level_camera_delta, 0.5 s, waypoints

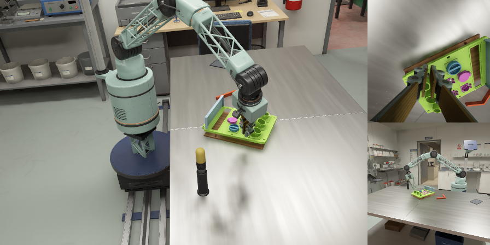R 202 854 1132, 3 93 36, -53 -29 80, 6. Base. Camera 1708, -5 57 82, 100 9 0

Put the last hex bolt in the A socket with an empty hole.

R506517510498500500499 B500500500
